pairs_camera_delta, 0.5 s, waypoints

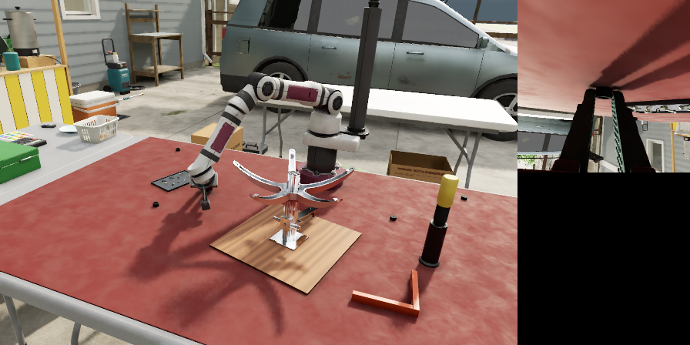R -175 49 1224, -9 22 97, -100 1 -9, 18. Camera 557, 3 -92 -40

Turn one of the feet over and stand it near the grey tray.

position x=+0 y=+0 z=+0 rotation rx=-0.5 ry=+0.0 rz=-0.2 grip=+15
